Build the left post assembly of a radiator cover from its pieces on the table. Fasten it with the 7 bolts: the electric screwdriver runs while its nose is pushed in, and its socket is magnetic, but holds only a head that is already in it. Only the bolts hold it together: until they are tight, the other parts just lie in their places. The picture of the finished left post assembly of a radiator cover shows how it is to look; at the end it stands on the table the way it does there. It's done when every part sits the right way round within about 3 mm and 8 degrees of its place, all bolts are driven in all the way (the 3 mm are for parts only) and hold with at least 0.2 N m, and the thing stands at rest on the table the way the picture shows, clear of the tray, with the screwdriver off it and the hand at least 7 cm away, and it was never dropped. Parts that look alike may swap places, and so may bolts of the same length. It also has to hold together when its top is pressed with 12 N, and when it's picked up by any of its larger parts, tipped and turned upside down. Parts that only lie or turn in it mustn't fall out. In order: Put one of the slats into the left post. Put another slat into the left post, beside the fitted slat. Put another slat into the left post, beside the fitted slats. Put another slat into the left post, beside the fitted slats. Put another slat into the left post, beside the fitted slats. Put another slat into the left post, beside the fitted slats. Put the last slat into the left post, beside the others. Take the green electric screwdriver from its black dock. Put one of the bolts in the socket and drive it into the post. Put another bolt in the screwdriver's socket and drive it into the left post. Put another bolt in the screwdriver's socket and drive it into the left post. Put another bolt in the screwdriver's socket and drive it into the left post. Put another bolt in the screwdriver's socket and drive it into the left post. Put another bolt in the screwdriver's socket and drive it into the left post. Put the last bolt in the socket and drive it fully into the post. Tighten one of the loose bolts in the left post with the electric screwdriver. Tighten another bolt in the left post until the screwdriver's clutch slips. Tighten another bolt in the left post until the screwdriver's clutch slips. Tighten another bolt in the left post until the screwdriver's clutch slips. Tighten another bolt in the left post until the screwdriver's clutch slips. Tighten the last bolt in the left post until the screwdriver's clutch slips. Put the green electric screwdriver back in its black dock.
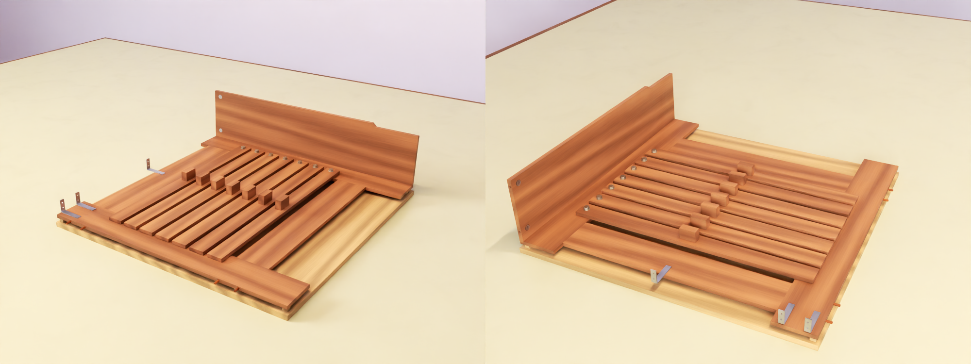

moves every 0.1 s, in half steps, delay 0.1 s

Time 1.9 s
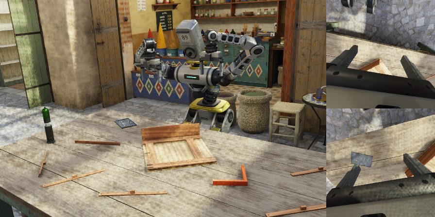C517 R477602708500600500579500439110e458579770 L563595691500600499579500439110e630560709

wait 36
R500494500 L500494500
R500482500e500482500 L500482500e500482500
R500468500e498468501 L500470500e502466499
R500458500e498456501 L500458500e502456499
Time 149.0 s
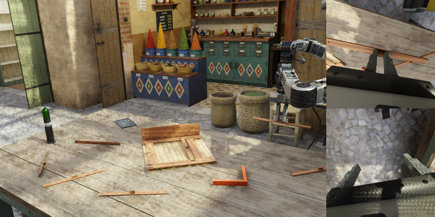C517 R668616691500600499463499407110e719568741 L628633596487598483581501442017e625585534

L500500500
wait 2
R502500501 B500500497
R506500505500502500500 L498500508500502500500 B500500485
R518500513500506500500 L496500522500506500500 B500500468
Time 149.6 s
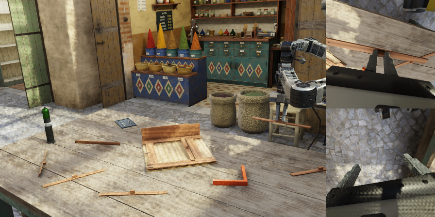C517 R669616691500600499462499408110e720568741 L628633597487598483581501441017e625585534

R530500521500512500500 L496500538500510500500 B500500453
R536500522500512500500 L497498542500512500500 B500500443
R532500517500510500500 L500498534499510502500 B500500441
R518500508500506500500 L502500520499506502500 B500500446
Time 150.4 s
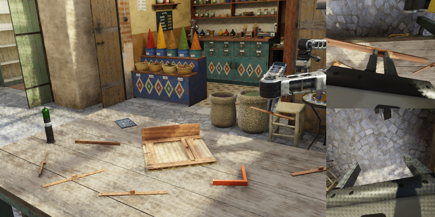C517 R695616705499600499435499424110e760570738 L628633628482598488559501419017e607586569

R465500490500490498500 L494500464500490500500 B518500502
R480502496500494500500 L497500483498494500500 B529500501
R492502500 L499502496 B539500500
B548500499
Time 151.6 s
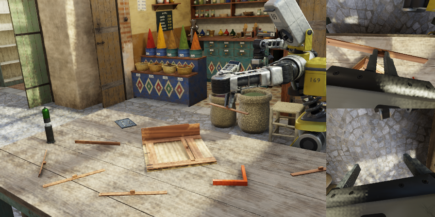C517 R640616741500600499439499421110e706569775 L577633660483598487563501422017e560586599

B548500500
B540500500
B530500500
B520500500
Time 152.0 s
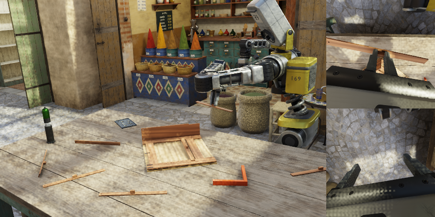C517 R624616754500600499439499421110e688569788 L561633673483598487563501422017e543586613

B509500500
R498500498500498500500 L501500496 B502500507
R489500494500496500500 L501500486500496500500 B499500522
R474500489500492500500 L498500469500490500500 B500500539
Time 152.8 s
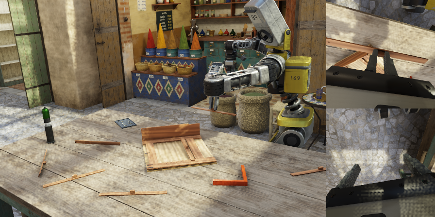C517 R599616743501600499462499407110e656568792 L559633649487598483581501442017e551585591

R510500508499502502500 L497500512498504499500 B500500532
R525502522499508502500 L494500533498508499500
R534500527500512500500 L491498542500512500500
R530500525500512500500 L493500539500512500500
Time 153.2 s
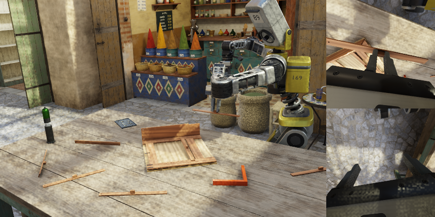C517 R596616741500600499467499406110e646567793 L560633645488598482584500445017e558586582

R518500513500508500500 L495500524502508501500
R507500503
hold
L500500500
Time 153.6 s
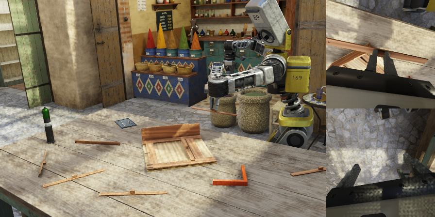C517 R600616744500600499462499408110e652569794 L559633650487598484581501441017e555586588

hold
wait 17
L496500498500502500500
L484502486500508500500
L472504469500514500500
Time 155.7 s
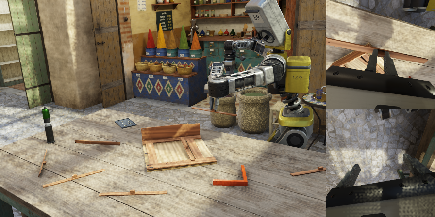C517 R600616744500600499462499408110e652569794 L558633649486598484580501440017e555586588

L458508452500522500500
L446512440500528500500
L439512432500532500500
L435508428499534502500
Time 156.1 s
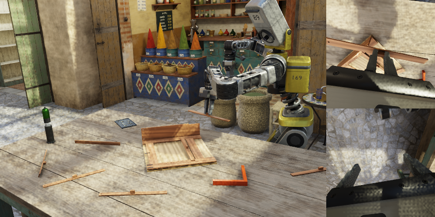C517 R600616744500600499462499408110e652569794 L548635638484598486568501426017e562585576

L432506428499534502500
L432504428500536500500
L432506428500536500500
L431508426499536502500
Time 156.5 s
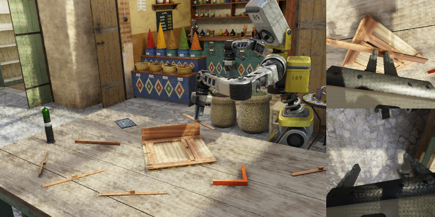C517 R600616744500600499462499408110e652569794 L533636622481598491546500411017e574584563

L431512426499538502500
L434516429499536502500
L444534441499530502500
L457556456498522499500
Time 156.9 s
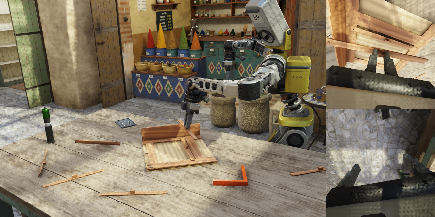C517 R600616744500600499462499408110e652569794 L517641605479598496519500402017e581583557

L476566476498512499500
L491564496
L499552502
L501538498
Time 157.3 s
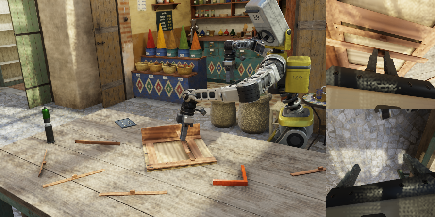C517 R600616744500600499462499408110e652569794 L514654602479598496513499401017e580585558

L501520498
hold
hold
hold
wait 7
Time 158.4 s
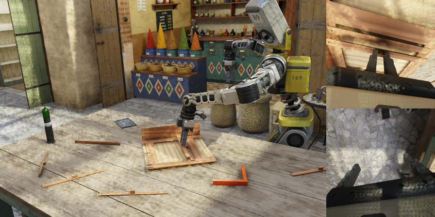C517 R600616744500600499462499408110e652569794 L514657601479598497513499401017e580586559

L500502500
hold
L500500500
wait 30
L500506500502502501500
L500512500
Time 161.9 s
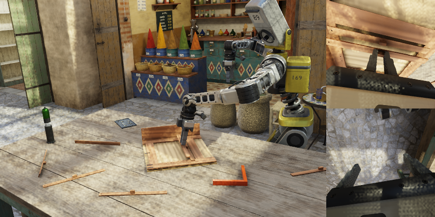C517 R600616744500600499462499408110e652569794 L514657601479598497513499401017e580586559

L500516496502500501500
L500516496
L501514498
L500510500
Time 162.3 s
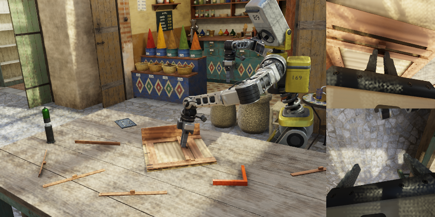C517 R600616744500600499462499408110e652569794 L514660601478598498513501401017e580586558

L500510500
L499510502
L497506501
L496506500
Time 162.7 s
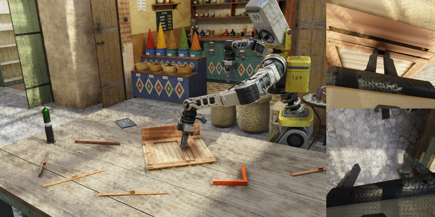C517 R600616744500600499462499408110e652568794 L514662601478598497513500401017e579587559

hold
L497506496
hold
L502506496
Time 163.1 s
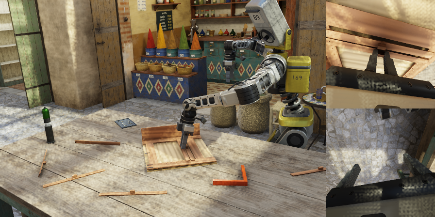C517 R600616744500600499462499408110e652569794 L514662601478598498513501401017e579587559

L504504497
L504504500
L504504502
L503506504
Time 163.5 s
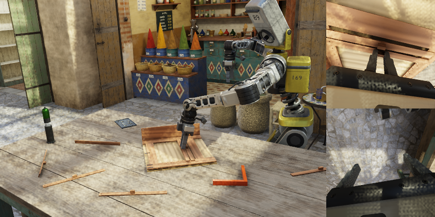C517 R600616744500600499462499408110e652569794 L514662601478597498513501401017e580587559

L498506504
L496506503e494496504
L497506501
L498506499
L500504496
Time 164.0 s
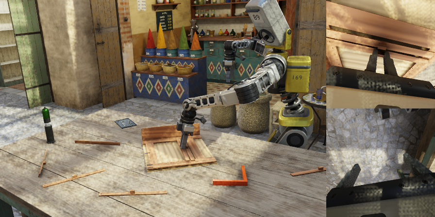C517 R600616744500600499462499408110e652568794 L513662601478598498513501401017e579586559

L501504494
hold
hold
hold
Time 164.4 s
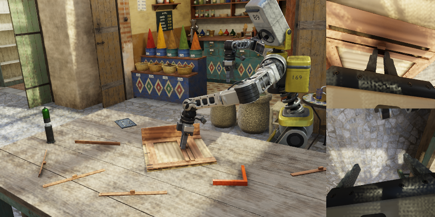C517 R600616744500600499462499408110e652568794 L513662601478598498513501401017e579586559

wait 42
L501502498
L503498499
L502492501
L501488503
L501488503
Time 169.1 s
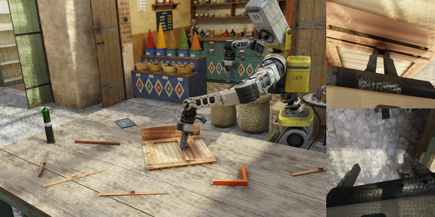C517 R600616744500600499462499408110e652568794 L514661600478598498513501401017e579586559

hold
hold
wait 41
L499500502
L498504504504500502500
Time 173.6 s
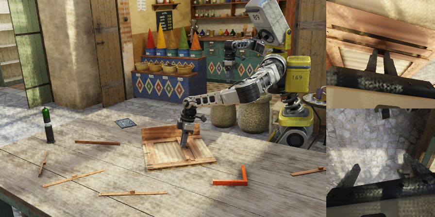C517 R600616744500600499462499408110e652568794 L514660601478598498513501401017e580585558

L498508504
L500510500502500501500
L502510501
L501508503
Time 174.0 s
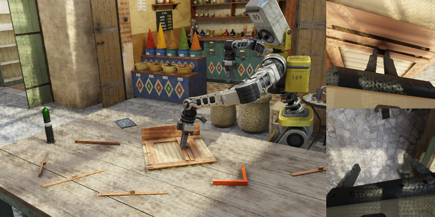C517 R600616744500600499462499408110e652568794 L514661601477597500513503401017e580586558

L499508502
L496506500
L496504500
L496504498
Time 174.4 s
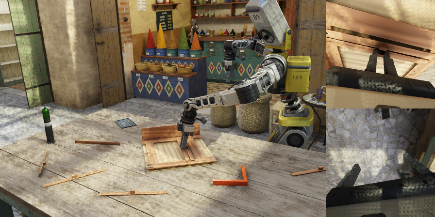C517 R600616744500600499462499408110e652568794 L513662601477597499513502401017e579586559

hold
L501504498
L504504497
L504504500
hold
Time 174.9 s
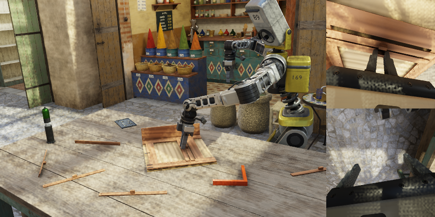C517 R600616744500600499462499408110e652568794 L513662601477597499513502401017e579586559

L503504504
L500504504
L496504503
L496504500
L496504498
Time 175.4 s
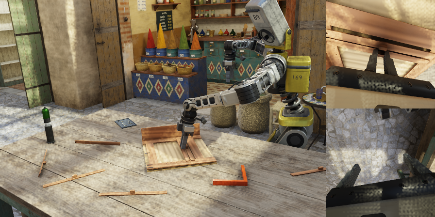C517 R600616744500600499462499408110e652568794 L513662601477597499513502401017e579586559

L497504496
L498504495
L499504493
hold
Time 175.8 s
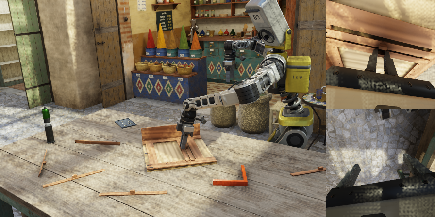C517 R600616744500600499462499408110e652568794 L513662601477597500513503401017e579586559

hold
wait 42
L501502494500502500500
L503502495
hold
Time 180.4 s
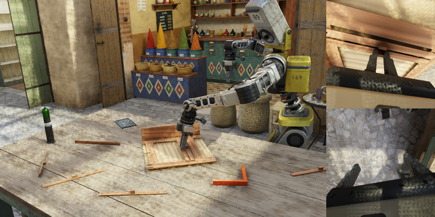C517 R600616744500600499462499408110e652568794 L513662601477597500512503401017e579586559

hold
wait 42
L501502494500500500515
L501500494
L501492498
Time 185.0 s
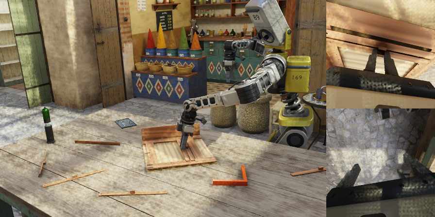C517 R600616744500600499462499408110e652568794 L513663601477597500512503401032e580586558

L502476501
L500460500
L497450501
L498450499
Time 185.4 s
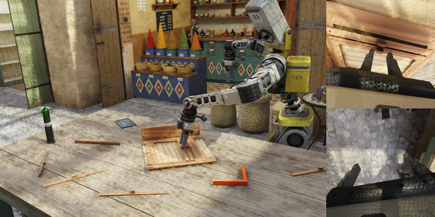C517 R600616744500600499462499408110e652568794 L514658601477597500512503401032e581585557

L500466500
L500486500
hold
hold
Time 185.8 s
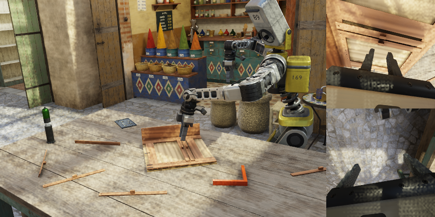C517 R600616744500600499462499408110e652568794 L513650601477597500512503401032e582583557

hold
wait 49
L499500497498504499500
L498500481499518493500
L496502465500536485500
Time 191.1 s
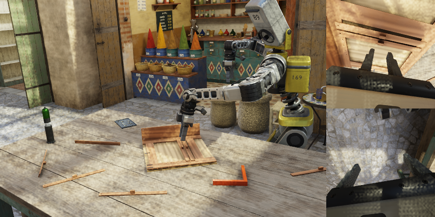C517 R600616744500600499462499408110e652568794 L513650600477597500510503401032e582583557

L497502446499550479500
L496502432497560479500
L496502428493564477500
L494500429489564477500
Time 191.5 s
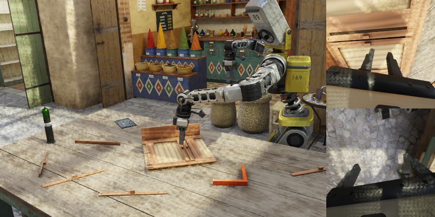C517 R600616744500600499462499408110e652568794 L513651589492600504476502403032e582583557

L489500429488564479500
L490500427485566480500e468502525
L488498426482566483500
L486498425478566485500
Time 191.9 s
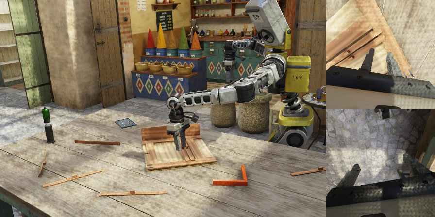C517 R600616744500600499462499408110e652567794 L511651571511599493429503430032e574585563

L485498424477566487500
L485498424476564491500
L483500428474564494500
L483500432473566496500
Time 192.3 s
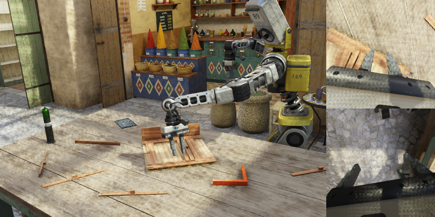C517 R600616744500600499462499408110e652568794 L508650556512596473406502466032e572585565

L483500437474566499500
L483498441475564502500
L482496445475564506500
L479496446476564509505
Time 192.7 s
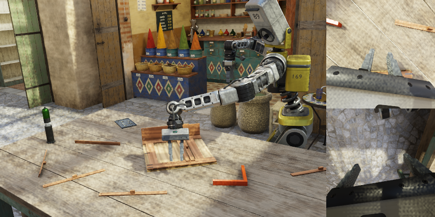C517 R600616744500600499462499408110e652568794 L504650541491587451402502520032e579584559

L477498436477564511500
L475500426480564515510e550492468
L477498436482564516500
L481496451483564518504
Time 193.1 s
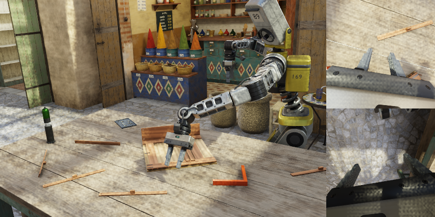C517 R600616744500600499462499408110e652568794 L499650528463577449420501559042e587582554

L483498466486564520500e542488480
L488500474491560520500
L493498486493538514500
L499496493
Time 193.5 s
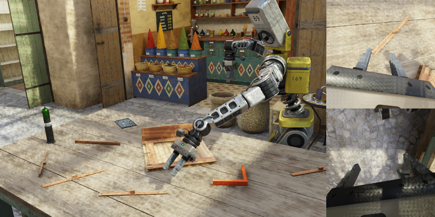C517 R600616744500600499462499408110e652569794 L495650520432565466456501590046e595580550

Le495492502
hold
hold
Le495494502
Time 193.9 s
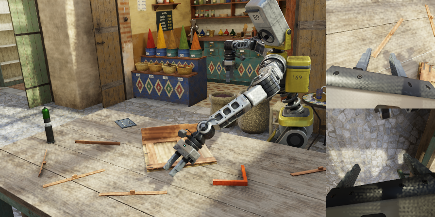C517 R600616744500600499462499408110e652568794 L495649519429563469461501592046e595578550

hold
hold
Le495492502
Re500508500
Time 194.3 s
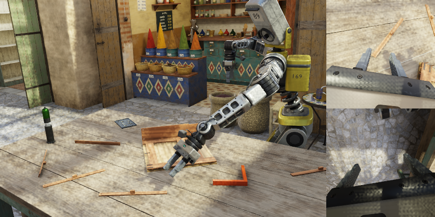C517 R600616744500600499462499408110e652568794 L495650519429563469461501592046e595578550

Le494492504
Re501508498
L500500496501508503504e491488505
Re501506498 L493504490498528510500
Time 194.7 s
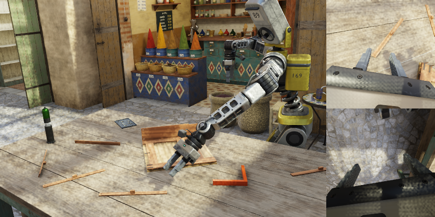C517 R600616744500600499462499408110e652568794 L495649519429563469461501592046e594577550

L493506481496534514500
L496522489498522508500
L500520491
L501516498
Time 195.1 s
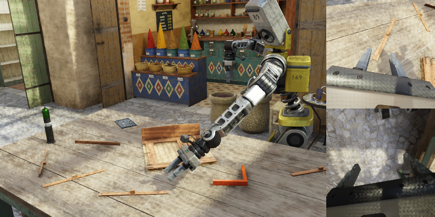C517 R600616744500600499462499408110e652568794 L494653516420557483479501598049e591580551

hold
hold
hold
hold
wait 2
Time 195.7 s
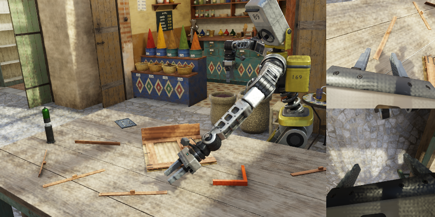C517 R600616744500600499462499408110e652568794 L494654516420557482479501598050e591580551

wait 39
L494506499
L479522493
L470540488500500500503
L467546489
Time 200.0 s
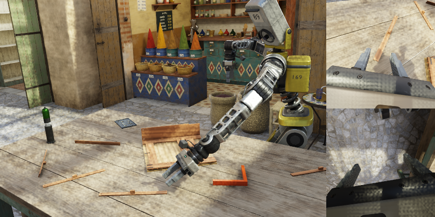C517 R600616744500600499462499408110e652568794 L491659515420557482479501598053e588588554

L471542491500500500481
L483534494
L495526497
L500514500
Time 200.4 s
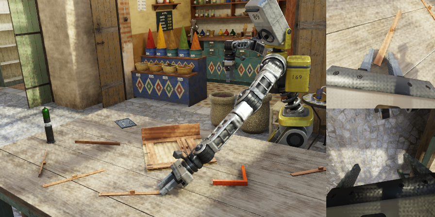C517 R600616744500600499462499408110e652568794 L487666514420558483479500598034e582597560

L500504500500500500492
hold
hold
hold
